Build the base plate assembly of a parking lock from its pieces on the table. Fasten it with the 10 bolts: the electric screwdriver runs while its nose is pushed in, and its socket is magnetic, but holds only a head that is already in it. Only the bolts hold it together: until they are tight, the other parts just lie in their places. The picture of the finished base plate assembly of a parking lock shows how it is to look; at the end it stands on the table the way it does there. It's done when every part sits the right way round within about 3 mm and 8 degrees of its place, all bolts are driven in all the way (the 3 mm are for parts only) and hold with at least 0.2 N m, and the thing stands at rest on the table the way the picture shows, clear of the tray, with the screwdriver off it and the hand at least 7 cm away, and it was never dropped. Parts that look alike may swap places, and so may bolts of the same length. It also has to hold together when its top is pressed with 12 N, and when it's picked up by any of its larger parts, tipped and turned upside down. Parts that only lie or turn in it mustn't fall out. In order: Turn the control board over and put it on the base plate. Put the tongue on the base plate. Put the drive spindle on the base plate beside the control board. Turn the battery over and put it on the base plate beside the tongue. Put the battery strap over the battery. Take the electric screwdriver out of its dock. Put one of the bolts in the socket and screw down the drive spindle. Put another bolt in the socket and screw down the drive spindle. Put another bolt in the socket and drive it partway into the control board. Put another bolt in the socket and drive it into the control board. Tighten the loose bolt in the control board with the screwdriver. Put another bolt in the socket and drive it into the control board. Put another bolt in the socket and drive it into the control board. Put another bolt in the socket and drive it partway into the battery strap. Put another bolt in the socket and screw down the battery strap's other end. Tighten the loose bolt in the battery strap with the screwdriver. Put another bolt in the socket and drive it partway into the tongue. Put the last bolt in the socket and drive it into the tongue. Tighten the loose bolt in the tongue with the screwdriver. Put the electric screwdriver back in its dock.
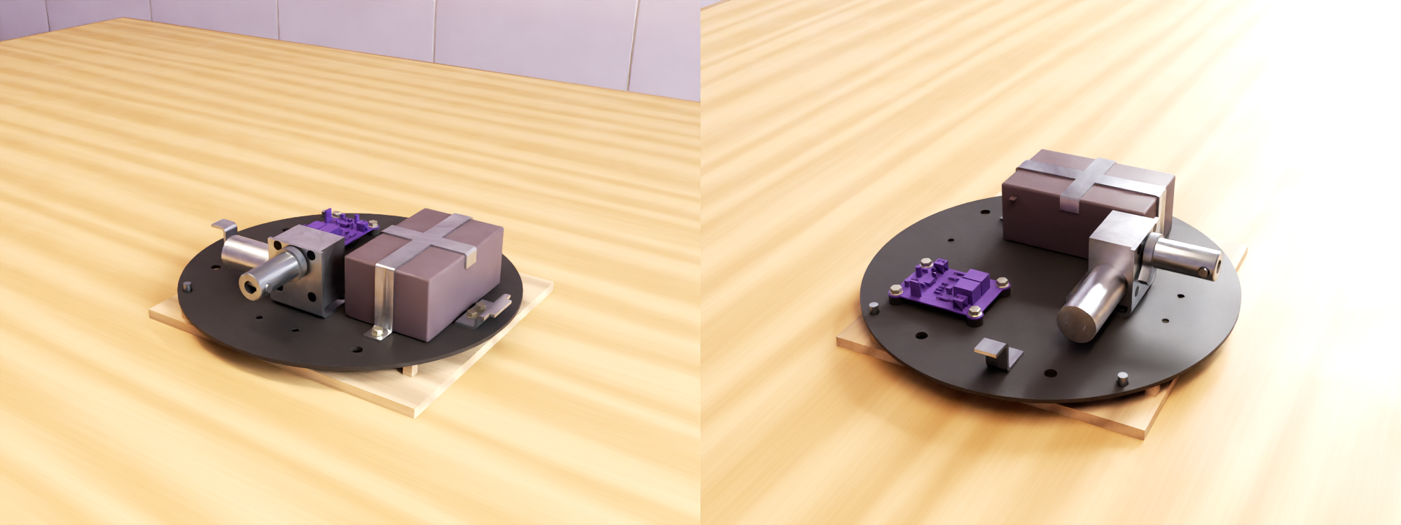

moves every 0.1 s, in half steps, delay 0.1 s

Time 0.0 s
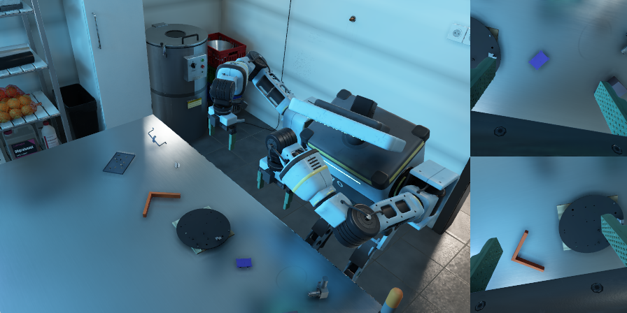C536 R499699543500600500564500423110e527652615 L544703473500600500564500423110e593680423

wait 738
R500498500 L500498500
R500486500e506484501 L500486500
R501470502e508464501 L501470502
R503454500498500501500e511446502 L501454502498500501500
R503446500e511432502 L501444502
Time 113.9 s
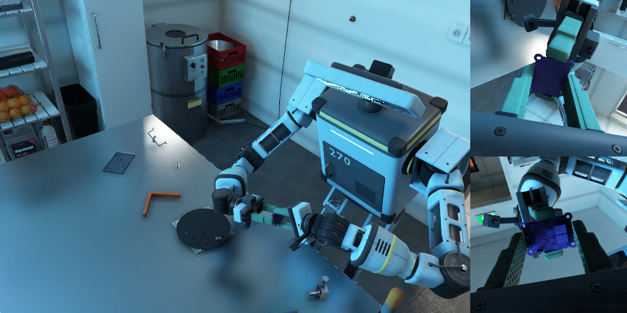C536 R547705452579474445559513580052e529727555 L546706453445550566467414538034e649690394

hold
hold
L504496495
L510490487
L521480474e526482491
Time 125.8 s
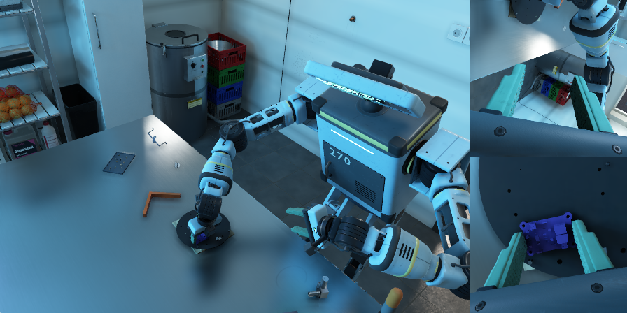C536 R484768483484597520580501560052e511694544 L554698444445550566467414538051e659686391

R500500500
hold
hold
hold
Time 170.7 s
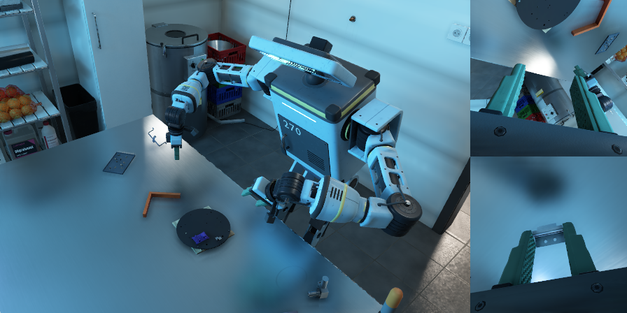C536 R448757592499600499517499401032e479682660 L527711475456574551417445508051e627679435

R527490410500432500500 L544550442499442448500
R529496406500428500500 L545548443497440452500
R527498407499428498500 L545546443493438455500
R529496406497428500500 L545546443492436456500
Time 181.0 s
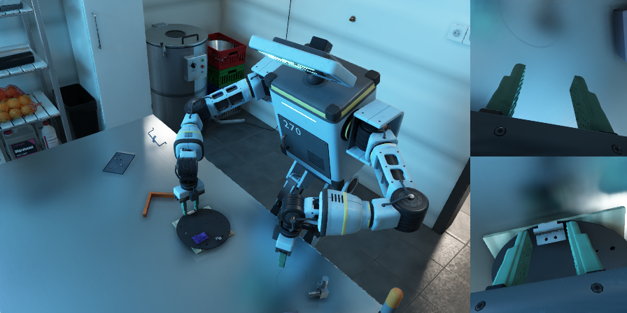C536 R471768516503600495580501560040e473698595 L554739440500600500465500406051e630674434

R500436503
R500426500
R500438500
R500458500
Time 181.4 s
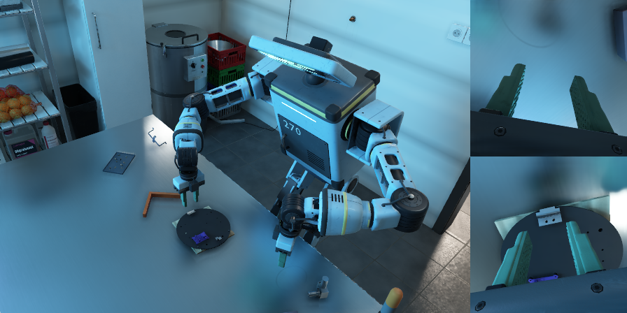C536 R471756516503600494580501560040e470693596 L554739440500600500465500406051e630674434

R500480500
hold
R500500500
hold
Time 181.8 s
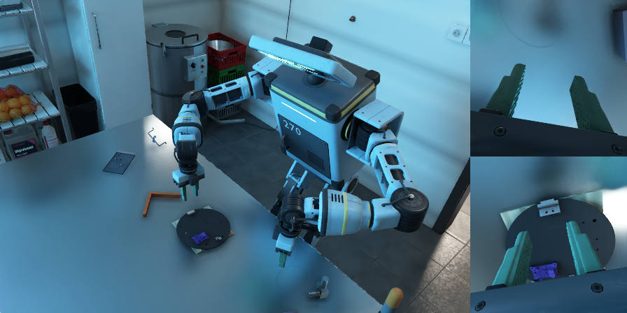C536 R471748516503600495580501560040e470690596 L554739440500600500465500406051e630674434

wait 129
L503500498503504500500
L509502496506510501500
L521508492514522502486
L535514486522538503500
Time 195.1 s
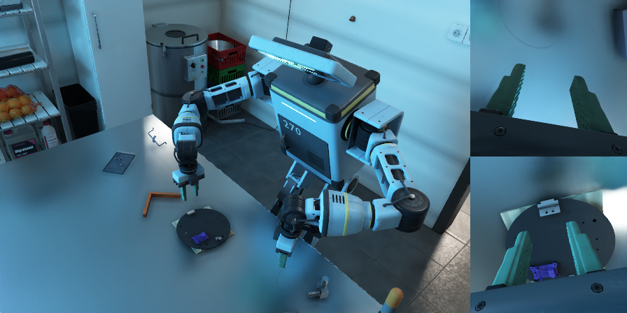C536 R471748516503600495580501560040e470690596 L555739439500600502462502407051e631674435

R500500500 L547516479529550506500
L556516475536558508500
L560518473540562513500
L560520470539564518500
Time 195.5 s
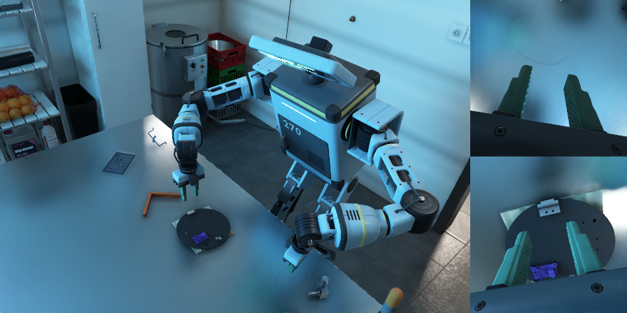C536 R471748516503600495580501560040e470690596 L564742435501597524433518428037e639676435

L560520470540562523500
L560520470540560527500
L558520471541558531500
L555516476538552531500e480520500
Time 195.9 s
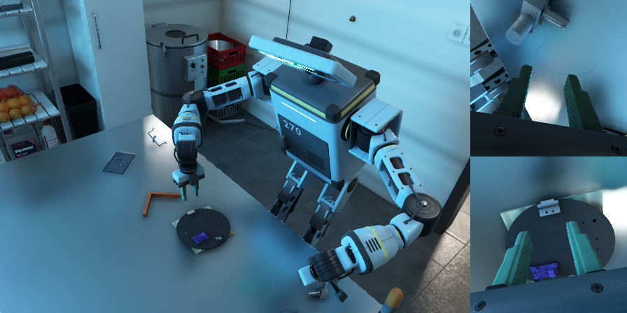C536 R471748516503600495580501560040e470690596 L577746429503586551406520473037e642681436

L546510481532542529500
L531504484520528520500
L518504491511518512500
L509502496
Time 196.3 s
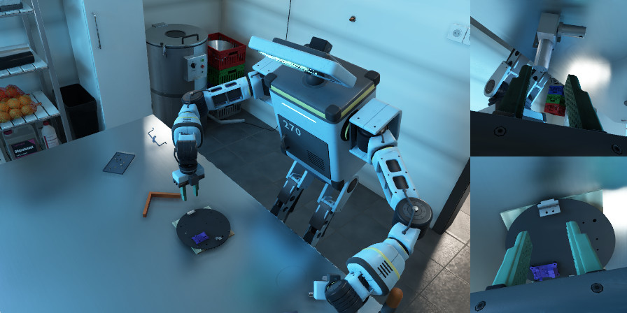C536 R471748516503600495580501560040e469691596 L587749424506572569400502506037e637685436

L503500500501502502500
L500500500
hold
hold
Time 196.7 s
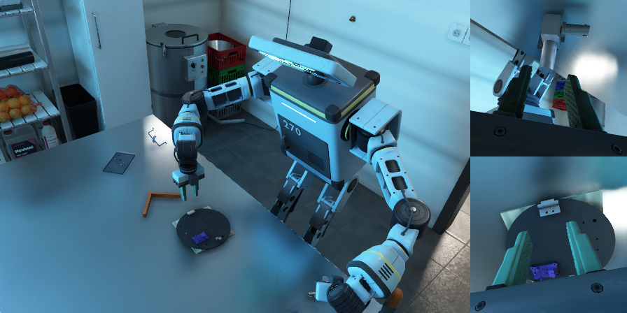C536 R471748516503600495580501560040e469691596 L588749424506570571400499510037e637685436

hold
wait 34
L500506507
L502516516
L502524526
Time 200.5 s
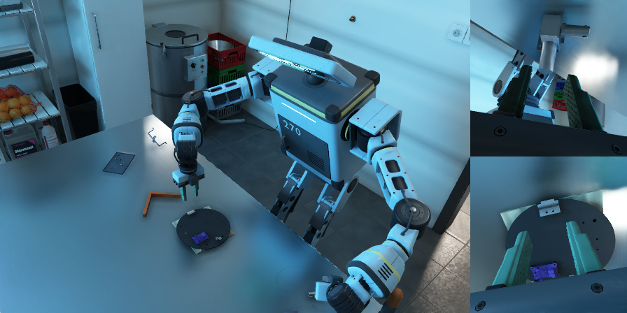C536 R471748516503600495580501560040e469691596 L588749424506571570400499510037e637686436

L502530529502500499500
L503530528
L501526524
L501522522
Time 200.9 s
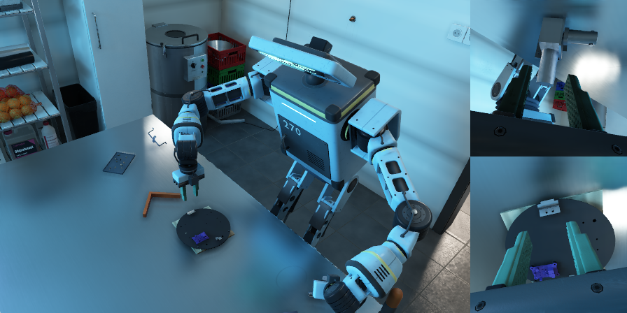C536 R471748516503600495580501560040e469691596 L589755430507570571400500510037e639688437

L502518519
L502514516
L500510510
L499506506
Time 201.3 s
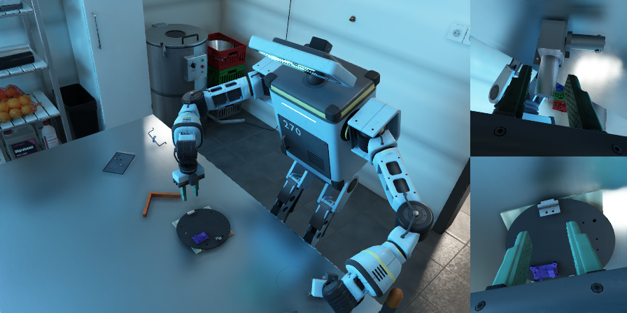C536 R471748516503600495580501560040e469691596 L589760434507570571400500510037e641689438

hold
L500500500
L502500499500500500463
hold
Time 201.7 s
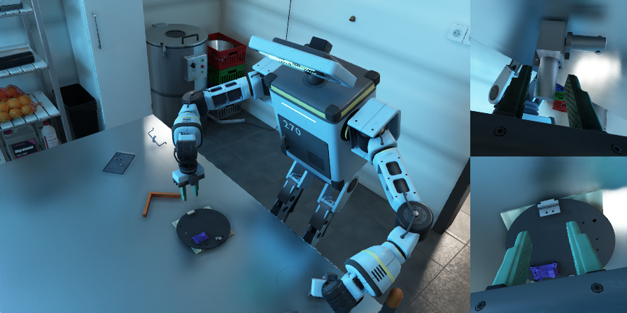C536 R471748516503600495580501560040e469691596 L589760435507570571400500510037e641689438

L500500500
hold
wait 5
L497500500498500501500
hold
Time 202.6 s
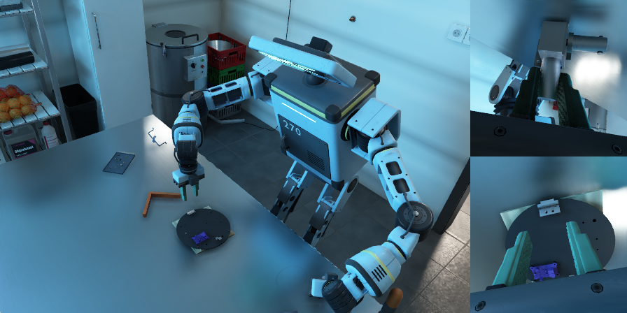C536 R471748516503600495580501560040e469691596 L589760435507570571400500510020e641689438

hold
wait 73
R497500502 L500498500
R489496508 L500494500
R480492517 L500484500
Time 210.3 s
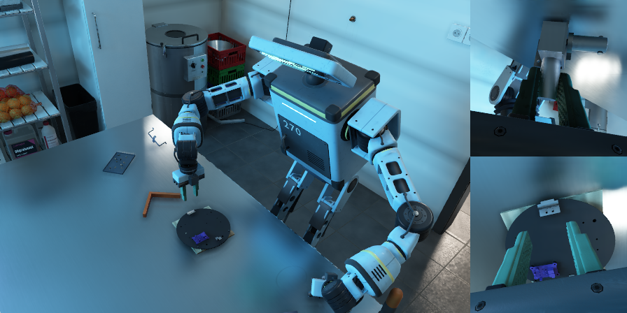C536 R471748517503600495580501560040e469691597 L589760435507570571401500510020e641689438

R466486528 L500466500
R453482541 L501448502502498499500e513472498
R440480550 L499434508502494496500
R433480558 L493436520499484488500
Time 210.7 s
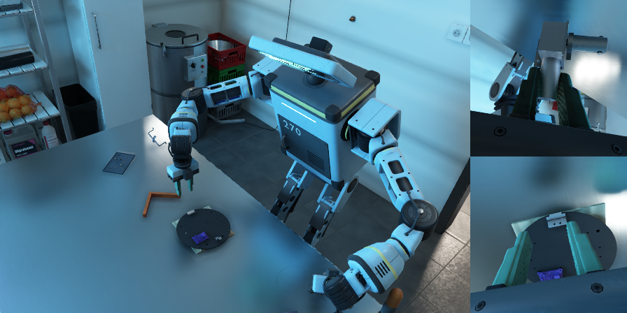C536 R464746522503600495580501560040e468689602 L589754435507570571400500509020e644686438

R433480561 L486452541499468478500
R435476557 L477468560497452470500
R446480548 L468488577497438460500
R458484537e494484525 L461500587499428453500
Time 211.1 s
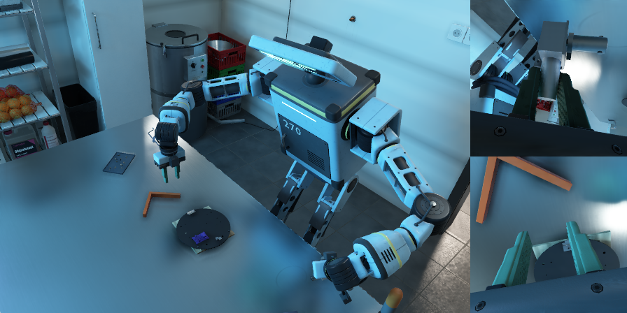C536 R450741535503600494580501560040e466685613 L586743443501571570402515486020e651681438

R469490526 L456504588504424452500e517492502
R479494516 L453504583507424452500
R490496507500500500500 L448502577508422451500
L444506572509422453500
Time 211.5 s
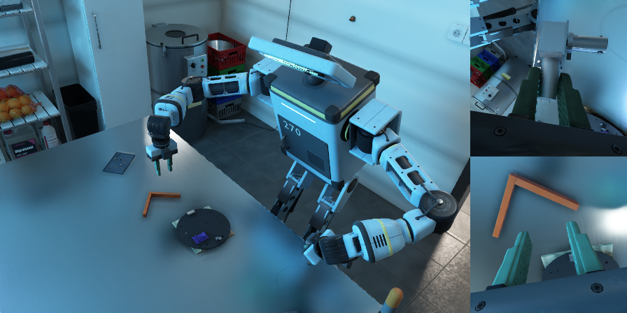C536 R442738541503600494580501560040e465683617 L577744462489572568435546440020e655679439

L438506567512424456500e474500492
L433506563515426456500
L428504554519426458500
L426502548520430460500
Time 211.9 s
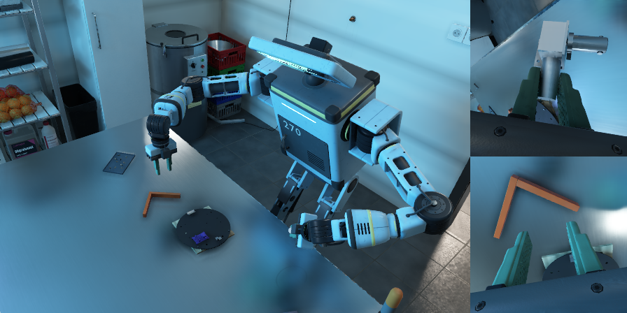C536 R442738541503600495580500560040e466683617 L564746477476573564495565424020e650680438

L421502542521432462500
L418504537522432463500e430502490
L414504535523432465500
L410504530526432468500
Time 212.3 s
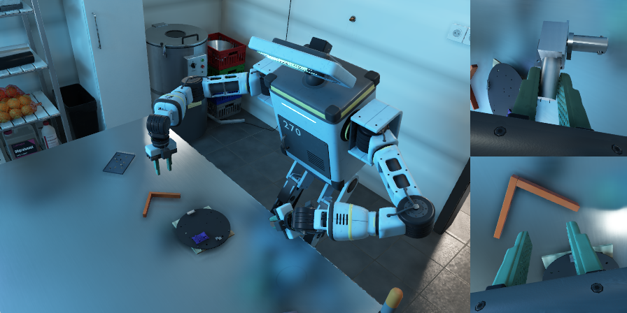C536 R442738541503600495580500560040e466683617 L548747487465573559550568446020e638682436

L405506527529432468500
L401504522532434469500e408496504
L399504519533436470500
L398504514531436472500
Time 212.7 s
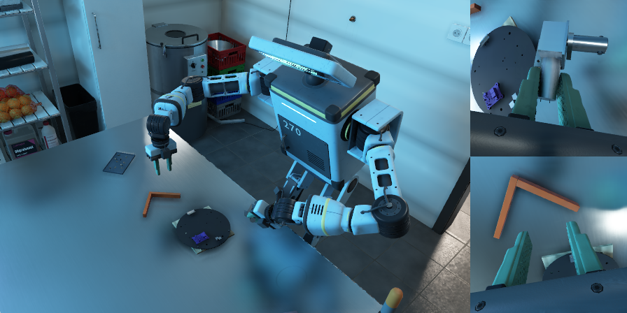C536 R442738541503600495580500560040e466683617 L530748493455571554579559487020e620682436

L401506512532440473500
L406508508532446479500
L421516505525456484500
L444526502517468490500
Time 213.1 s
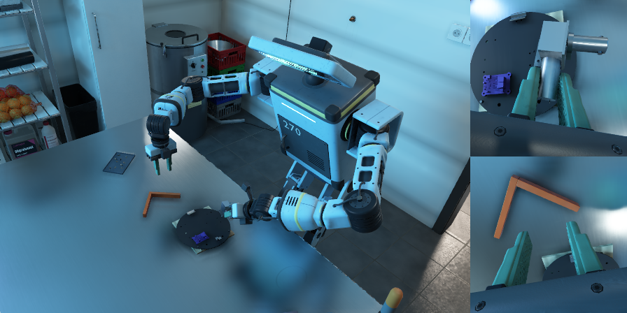C536 R442738541503600495580500560040e466683617 L507750496446569548583535543020e601682440

L467534502511480494500e469518518
L484540502506492498500
L493536500
L500530500
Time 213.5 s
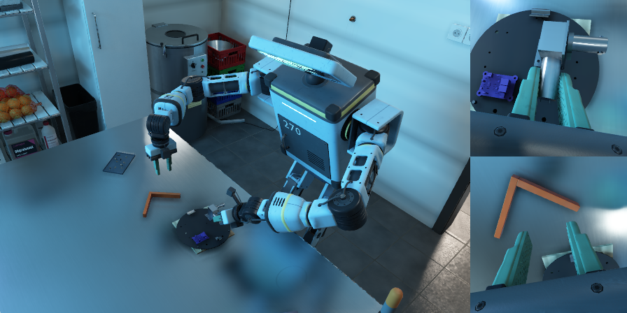C536 R442738541503600494580501560040e466683617 L498757497443569545577525558020e594686444

L500514500
R500498500
L500500500
hold
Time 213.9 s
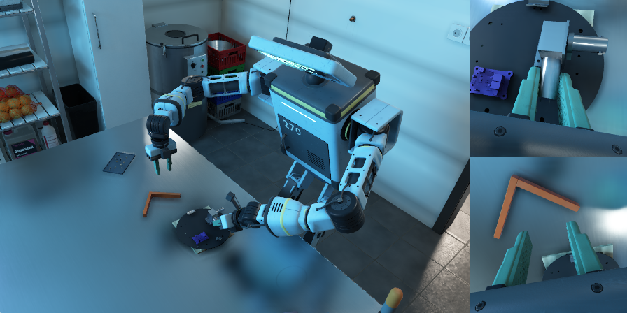C536 R442738541503600495580500560040e466683617 L498762497443569545577525558020e593689445

L500498500501500502500
hold
hold
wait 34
L504502499
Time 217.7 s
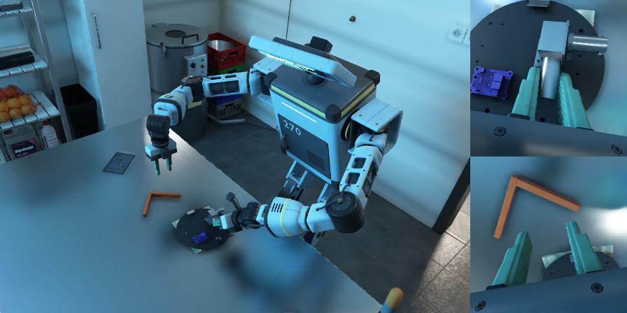C536 R442738541503600495580500560040e466683617 L498762497443568545577526558020e594690445

L504506499
L503508498
L500506500
L500508500
